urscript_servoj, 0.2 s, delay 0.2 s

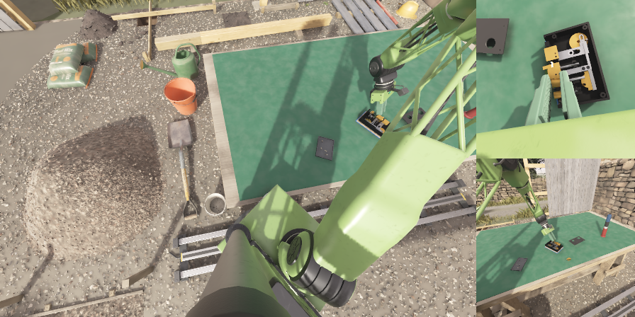R joints -17 50 100 -45 55 -36, 846 97 47, -2 -61 -79, -100 4 0, 16. Torso joints 578. Base. Camera -21 235 713, 25 26 -93, 72 -69 0
servoj([-0.3014, 0.8646, 1.7442, -0.7858, 0.9570, -0.6205])
rq_move(217)
set_torso([0.578])
set_base([0.000, 0.000, 0.0000])

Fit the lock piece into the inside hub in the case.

servoj([-0.3022, 0.8645, 1.7488, -0.7891, 0.9515, -0.6184])
rq_move(255)
set_base([0.000, 0.000, 0.0002])
